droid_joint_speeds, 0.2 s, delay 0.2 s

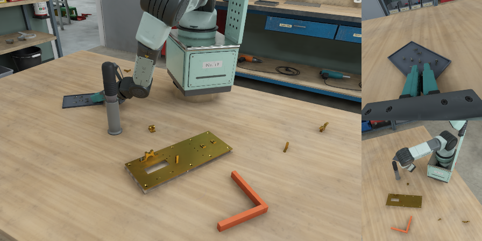R joints -57 80 -24 123 -109 43 31, 406 -9 22, 68 -59 -44, -66 -75 0, 12. Camera 400 960 506, -28 -80 -53, -95 31 4

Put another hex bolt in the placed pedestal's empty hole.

[0.00, 0.00, 0.00, 0.00, 0.00, 0.00, 0.00, 1.00]
